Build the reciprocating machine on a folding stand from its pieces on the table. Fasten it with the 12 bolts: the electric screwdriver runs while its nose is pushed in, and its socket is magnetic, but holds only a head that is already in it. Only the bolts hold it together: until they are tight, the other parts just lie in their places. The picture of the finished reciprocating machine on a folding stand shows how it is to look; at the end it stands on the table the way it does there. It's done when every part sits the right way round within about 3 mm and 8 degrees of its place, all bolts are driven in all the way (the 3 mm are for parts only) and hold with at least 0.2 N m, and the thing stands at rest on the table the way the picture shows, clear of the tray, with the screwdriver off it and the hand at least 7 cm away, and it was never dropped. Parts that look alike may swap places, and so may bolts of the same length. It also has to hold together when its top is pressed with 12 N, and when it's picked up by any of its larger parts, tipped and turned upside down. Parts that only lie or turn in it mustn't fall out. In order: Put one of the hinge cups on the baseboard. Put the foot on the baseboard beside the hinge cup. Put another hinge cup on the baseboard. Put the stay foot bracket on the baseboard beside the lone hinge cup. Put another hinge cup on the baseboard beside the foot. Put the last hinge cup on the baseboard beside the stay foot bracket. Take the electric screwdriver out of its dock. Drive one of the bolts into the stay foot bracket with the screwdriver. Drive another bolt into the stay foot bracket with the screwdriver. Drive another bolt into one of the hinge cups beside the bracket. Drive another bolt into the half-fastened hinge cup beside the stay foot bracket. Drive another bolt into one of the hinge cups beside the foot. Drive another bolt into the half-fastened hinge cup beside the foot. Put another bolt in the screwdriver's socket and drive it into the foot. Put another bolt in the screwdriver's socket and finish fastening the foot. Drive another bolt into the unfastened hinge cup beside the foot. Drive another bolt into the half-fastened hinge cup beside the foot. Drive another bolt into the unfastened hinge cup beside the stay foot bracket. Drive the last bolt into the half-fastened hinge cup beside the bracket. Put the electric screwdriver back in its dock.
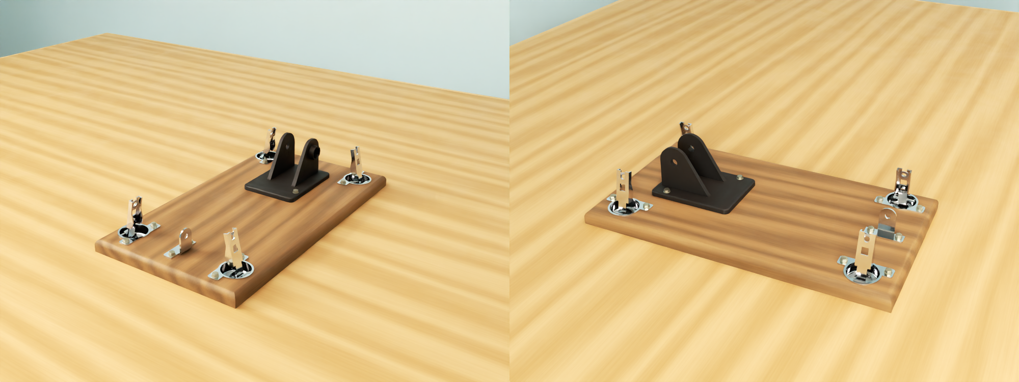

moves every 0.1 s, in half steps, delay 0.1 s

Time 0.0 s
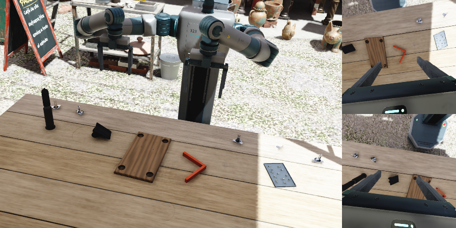C533 R446672605500600500598500480128e399641666 L541654532501600500598500480128e607622573

R502498502 L504498503
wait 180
B503498500
B512493500
B524485500
B534478500
B538476500
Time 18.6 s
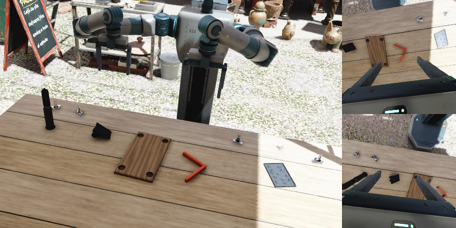C533 R441671600500600500598500480128e392641658 L537654527500600500598500480128e599622565

B536478500
B527483500
B513492501
hold
hold
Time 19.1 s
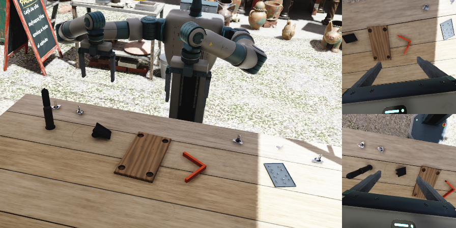C533 R428673587501600500598500480128e383641648 L524655514501600500598499480128e592622555

hold
R497504495
hold
hold
hold
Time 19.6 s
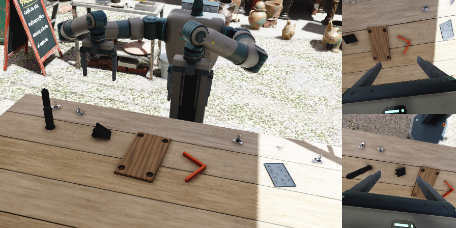C533 R429672587500600500598500480128e383641648 L524655514501600500598499480128e591622556

hold
hold
hold
hold
hold
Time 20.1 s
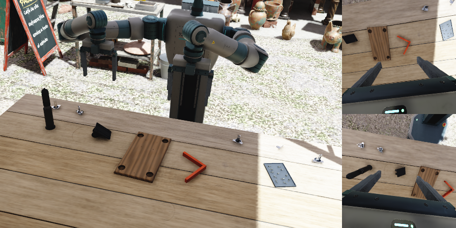C533 R430672587500600500598500480128e383641648 L525654515500600500598500480128e591622556

hold
hold
hold
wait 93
R504500501500502500493 L507502505500500500483
R504506501500506500500 L516508511500502500500e519498498
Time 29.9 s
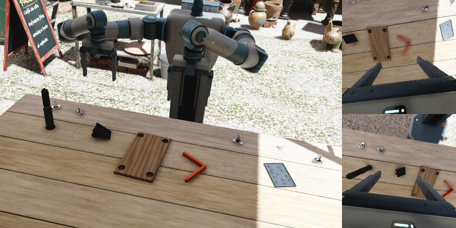C533 R430672587500600500598500480128e383641648 L525654515501600500598499480125e591622556

R505518497500514500492e500496502 L530522522500504500484e547498497
R506532491500526500500e497492506 L548542536500506500500e584494498
R507544487500536500494e497490506 L566560550500508500483e611490503
R507552483500544502500e499490506 L582574561500508500500e631482509
R509560483500546502492 L592582569502510500485e635486516
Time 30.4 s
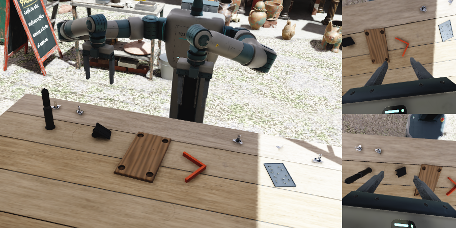C533 R430678586500600501594500466107e383640649 L532661520501600499597499477078e608620556

R509564483498548500500e500506498 L600582574504510501500
R510566482498550500492 L601582577504510501482
R508568481498550500500 L599582576504510501500
R508568481500550500493 L595584576502512500485
R510568482500550500500 L592584573502512500500e606548529
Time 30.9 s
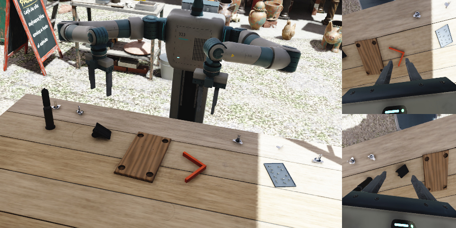C533 R431691582500600500578500437084e383642649 L551677533501600499596499470032e633624560

R510564482500550500500 L592584573502512500495
R510564480498550502500 L590584573502510500500
R510564482498550502500 L592584573502510500500
R508566479498550502500 L592582573502510500500
R508566481500550500503 L592582573502512500500
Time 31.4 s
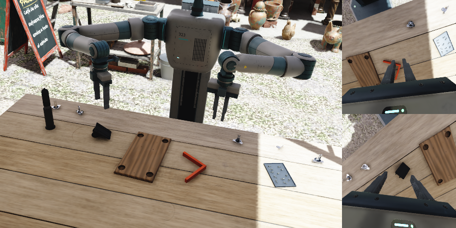C533 R433704578500600500552500415084e384648646 L568694547500600499593499463025e653634567

R508568481500550500500e509526483 L592582573502512500500
R507568483500550500495 L592584573502510500500
R505568483498550500500 L590584573500510500500
R505568483498546500500 L590584573500510500500
R505566485498540500500 L588582572500510500500
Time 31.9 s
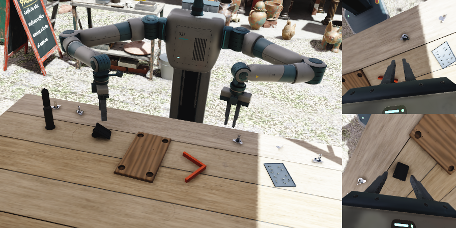C533 R434717574500600501520501402082e386653643 L586711560500600499590500456025e671643579

R506560489498530500500 L583580567500510500500
R503548493 L570578557500508500500
R503534496 L555570543500506498500
R500518498500504500500 L533556527502504498500
R500508500 L517538516
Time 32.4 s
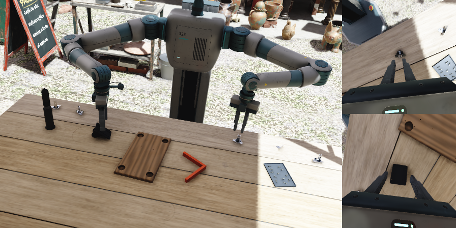C533 R435728572500600500504500400082e387658642 L600726571500600499587499451025e683649592

L507520507500502500500
hold
L502502502
hold
hold
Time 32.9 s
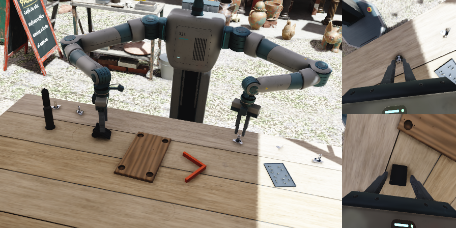C533 R435729572500600500504500400082e387658642 L602730572500600500587500450025e683651592

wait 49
L500504502
L502512502
L502524500
L502534500e495510495
L502538500
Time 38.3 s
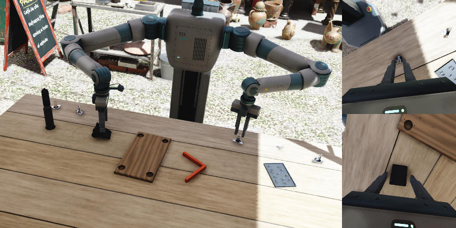C533 R435729572500600500504500400082e387658642 L602733572500600500587500450025e683652592

L502538502
L500530502
L499522504
L500514502
hold
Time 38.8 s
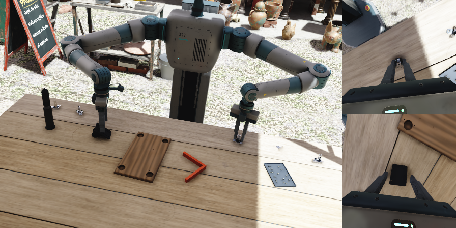C533 R435729572500600500504500400082e387659642 L602739572500600500587500450025e682654592

hold
L500498502500500500475
hold
hold
hold
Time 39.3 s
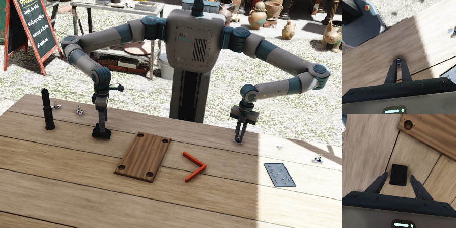C533 R435729572500600500504500400082e387659642 L602740572500600500587500450013e682654592

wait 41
L502490500
L502478500
L500456500500502500500
L496436499500504500500
L478422498500512500500
L454414495500522500500
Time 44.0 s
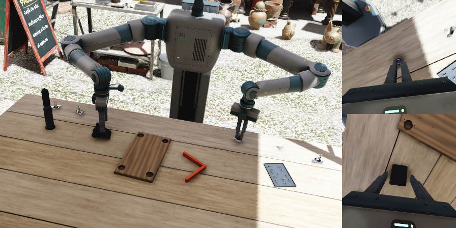C533 R435729572500600500504500400082e387659642 L602733572500600500586500449013e683651592

L428414494500534500500
L405420494500544500500e420464417
L389434493500550500500
L379450493500552498500
L371468491500554500500
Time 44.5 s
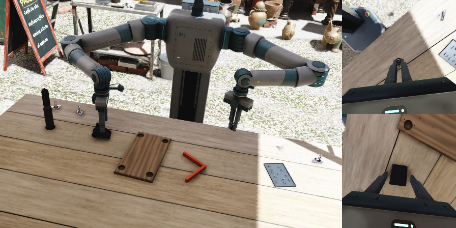C533 R435729571500600500504500400082e387658642 L586718570500600499571500429013e668645577

L367480490500554500500
L364490488500554500500
L362498487500552500500
L362500487500552502500e359500440
L361500489500552502500
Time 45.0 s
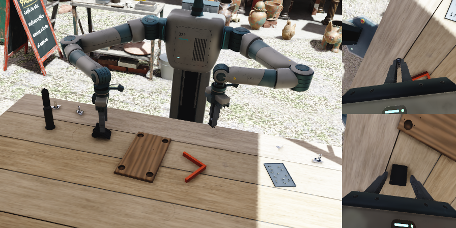C533 R435729571500600500504500400082e387658642 L559715568501600500541500409013e641645561

L363498490500554502500
L364500488500554502500
L366508486498554502500
L369518485498552502500
L376534486498552502500
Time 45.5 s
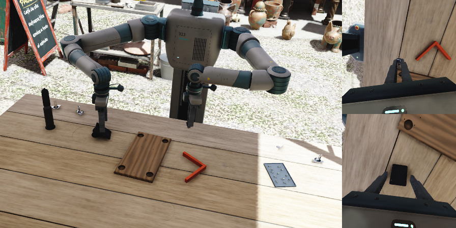C533 R434729572500600500504500400082e387658642 L532716565501600500506500400013e613645554

L382546489500550502500e383526495
L403558493500544502500
L426564494500534502500
L456564497498522502500
L478560500
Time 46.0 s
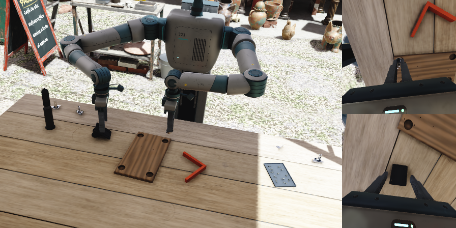C533 R434729572500600500504500400082e387658642 L512726563501600500476501403013e595651554

L494550501
L500538500
hold
L502510502
hold
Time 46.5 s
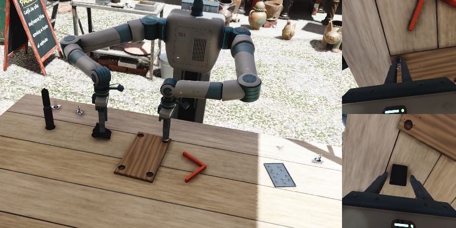C533 R435729572500600500504500400082e387658642 L510735563501600499473500404013e593656555

hold
hold
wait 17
R502502502 L502500500
R502510502 L502502500
R504520503500500502500 L504504501502500502500
